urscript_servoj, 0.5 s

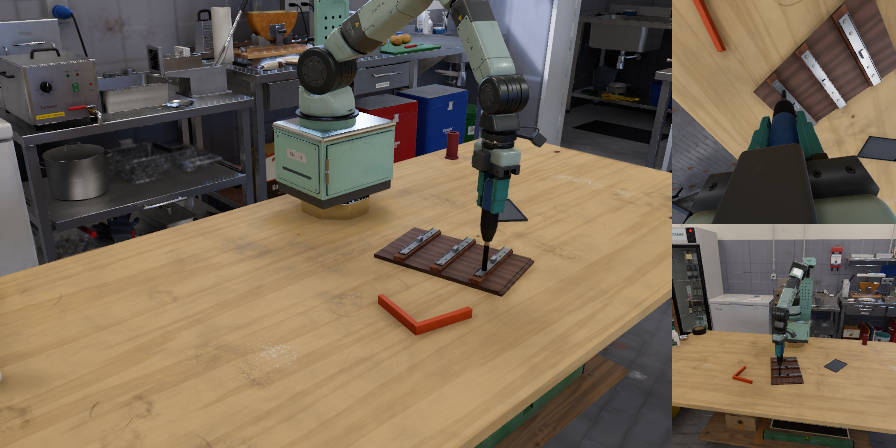R joints -17 46 -24 95 24 43 90, 522 -31 174, 1 -2 -100, -95 31 -1, 35. Camera 1220 -1065 647, -69 60 -40, 66 75 0
servoj([-0.2969, 0.8102, -0.4225, 1.6642, 0.4229, 0.7545, 1.5672])
rq_move(159)

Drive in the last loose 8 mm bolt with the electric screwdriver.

servoj([-0.2954, 0.8130, -0.4186, 1.6689, 0.4270, 0.7459, 1.5645])
rq_move(185)
